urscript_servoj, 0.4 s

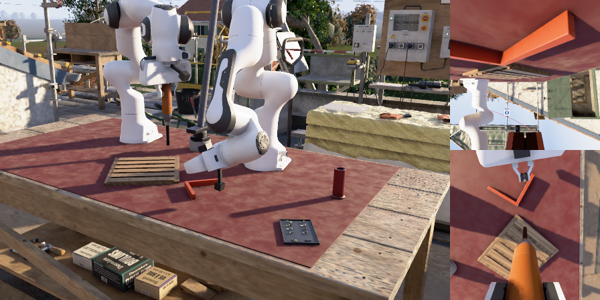R joints 42 23 15 88 -6 70 -22, 449 190 1097, 0 0 -100, 99 -17 0, 35. L joints -11 21 -7 138 64 77 20, 471 329 873, -3 -91 -41, 100 -3 0, 2. Camera 1625 1195 1341, -80 -52 -28, -55 84 1
servoj([0.7373, 0.3940, 0.2638, 1.5325, -0.1081, 1.2223, -0.3806]) # right
rq_move(145) # right
servoj([-0.1846, 0.3602, -0.1259, 2.4072, 1.1228, 1.3355, 0.3511]) # left
rq_move(249) # left

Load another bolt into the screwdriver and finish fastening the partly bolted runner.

servoj([0.7372, 0.3933, 0.2640, 1.5310, -0.1076, 1.2244, -0.3809]) # right
rq_move(176) # right
servoj([-0.1494, 0.4173, -0.0217, 2.4035, 1.2113, 1.4737, 0.3085]) # left
rq_move(254) # left
